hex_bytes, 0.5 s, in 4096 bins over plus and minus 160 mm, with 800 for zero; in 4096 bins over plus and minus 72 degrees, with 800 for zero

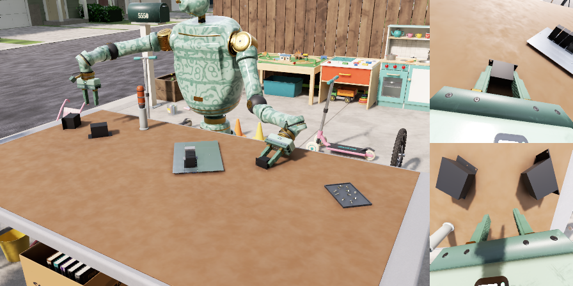R -629 531 1920, 0 100 0, -90 0 43, 50. L 179 642 1405, -65 50 -57, -66 1 75, 41. Base. Camera 662, -1 37 93, 100 3 0

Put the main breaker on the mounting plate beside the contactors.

8008008008008008008C8A2986376E8127C28BEFDC800800800
